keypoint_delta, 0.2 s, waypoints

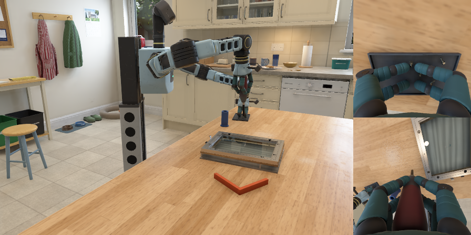R 303 236 1225, 12 98 13, -69 17 -71, 7, tips 19 -11 129, 19 12 129, -19 10 128, -19 -11 129. L 412 490 1639, 0 100 0, -34 0 -94, 7, tips 19 12 109, 19 -12 109, -19 -12 109, -19 12 109. Base. Camera 485, 0 28 96, 100 1 0

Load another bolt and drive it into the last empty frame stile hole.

R495488558493499509508498515t499510495i502480490m502485493r502520490 L500501500498501497501501505t500501501i500499501m500500500r500500500 B500500500
